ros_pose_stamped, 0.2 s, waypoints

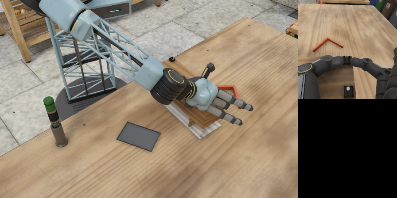R 814 334 940, -10 84 -54, 99 14 4, 16, tips 0 -21 158, 30 116 164, 0 18 160, -30 116 164. Base. Camera 1377 -184 1638, -65 28 -71, 39 92 0
pose: {position: {x: 0.8139, y: 0.3337, z: 0.9397}, orientation: {x: -0.568, y: -0.668, z: -0.327, w: 0.353}}
gripper: {position: 0.0158}
thumb: {thumb_x: 0.0000, thumb_y: -0.0211, thumb_z: 0.1578}
index: {index_x: 0.0303, index_y: 0.1156, index_z: 0.1643}
middle: {middle_x: 0.0000, middle_y: 0.0180, middle_z: 0.1596}
ring: {ring_x: -0.0303, ring_y: 0.1157, ring_z: 0.1642}
base: {forward: 0.0000, left: 0.0000, turn_left: 0.000}

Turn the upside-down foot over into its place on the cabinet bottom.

pose: {position: {x: 0.8139, y: 0.3337, z: 0.9391}, orientation: {x: -0.566, y: -0.669, z: -0.326, w: 0.354}}
gripper: {position: 0.0133}
thumb: {thumb_x: 0.0000, thumb_y: -0.0207, thumb_z: 0.1577}
index: {index_x: 0.0303, index_y: 0.1155, index_z: 0.1644}
middle: {middle_x: 0.0000, middle_y: 0.0167, middle_z: 0.1589}
ring: {ring_x: -0.0303, ring_y: 0.1154, ring_z: 0.1644}
base: {forward: 0.0000, left: 0.0001, turn_left: 0.000}
